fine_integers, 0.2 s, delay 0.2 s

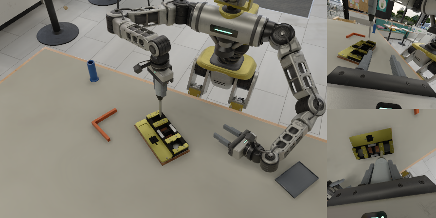R 416 -138 996, 0 0 -100, -50 -87 0, 38. L 428 134 900, -34 -93 -12, -94 34 0, 50. Base. Camera 1163 249 1799, -61 -30 -74, -45 89 0
41648,-13757,99632,-30311,8123,-27,3762,42790,13427,90030,10223,-14550,9020,5022,0,0,0

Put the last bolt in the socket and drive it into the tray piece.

43748,-21125,96971,-30327,8141,-36,2764,43016,14097,90330,10208,-14557,9014,5022,-3,2,2
